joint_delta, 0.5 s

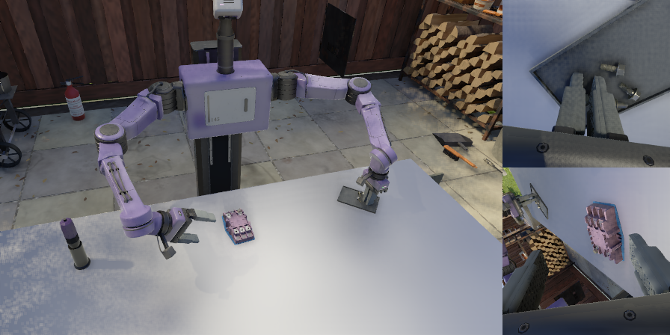R joints 87 45 85 60 0 -100 -146, 590 -203 140, -16 82 -54, -3 -55 -83, 86. L joints 97 73 69 90 66 90 -94, 501 451 19, 0 0 -100, -99 -11 0, 10. Torso joints 653. Base. Camera 1320 -309 958, -74 25 -62, 29 96 4

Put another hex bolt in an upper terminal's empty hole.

L520500503510499530491490 B500500500
